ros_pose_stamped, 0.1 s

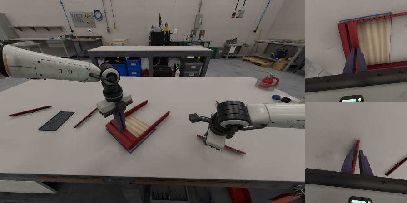R 457 -241 23, 37 -18 -91, 82 -41 41, 19. L 483 161 57, 0 0 -100, 78 -63 0, 7. Base. Camera 158 3 437, 82 3 -57, 4 -100 0
right_pose: {position: {x: 0.4573, y: -0.2412, z: 0.0228}, orientation: {x: 0.831, y: 0.515, z: 0.112, w: 0.179}}
right_gripper: {position: 0.0185}
left_pose: {position: {x: 0.4830, y: 0.1615, z: 0.0569}, orientation: {x: -0.903, y: -0.429, z: 0.002, w: 0.000}}
left_gripper: {position: 0.0065}
base: {forward: 0.0000, left: 0.0000, turn_left: 0.000}

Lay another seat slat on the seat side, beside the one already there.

right_pose: {position: {x: 0.4572, y: -0.2413, z: 0.0225}, orientation: {x: 0.831, y: 0.515, z: 0.113, w: 0.179}}
right_gripper: {position: 0.0000}
left_pose: {position: {x: 0.4828, y: 0.1615, z: 0.0570}, orientation: {x: -0.903, y: -0.429, z: 0.003, w: 0.000}}
left_gripper: {position: 0.0000}
